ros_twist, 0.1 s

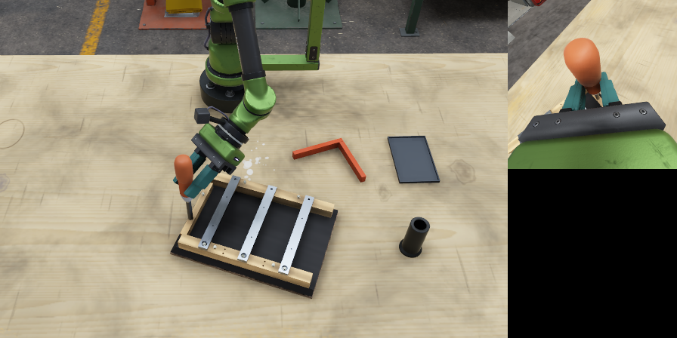R 446 -76 153, 50 -66 -56, -79 -61 0, 30. Camera 1101 52 983, -64 1 -77, 1 100 0

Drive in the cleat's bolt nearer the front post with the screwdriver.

twist: {linear: {x: 0.004, y: -0.001, z: -0.001}, angular: {x: 0.00, y: 0.00, z: 0.00}}
gripper: {position: 0.000}
